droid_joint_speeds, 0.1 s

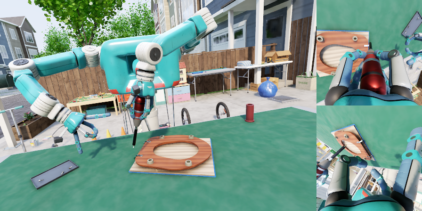R joints 56 70 -80 99 -50 45 7, 409 -226 130, -7 70 -71, -99 -10 0, 16, tips 0 -15 111, 96 0 109, 0 15 111, -95 0 110. L joints 99 20 -99 71 -60 56 -3, 483 -44 208, -5 -29 -96, 47 -85 23, 27, tips 0 23 122, 17 0 122, 0 -17 122, -24 0 122. Torso joints 492. Base. Camera 1055 -23 382, -96 8 -25, 12 99 -12

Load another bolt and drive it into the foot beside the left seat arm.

[-0.01, -0.01, 0.00, -0.01, 0.00, 0.00, -0.01, 0.87, 0.000, 0.000, 0.000, 0.000, 0.000, 0.000, 0.000, 0.000, 0.000, 0.000, 0.000, 0.000, -0.05, -0.34, 0.00, -0.51, -0.29, 0.49, -1.50, 0.90, 0.000, -0.010, 0.000, 0.000, 0.000, 0.000, 0.000, 0.000, 0.000, 0.000, 0.000, 0.000, 0.000, 0.000, 0.000, 0.00]
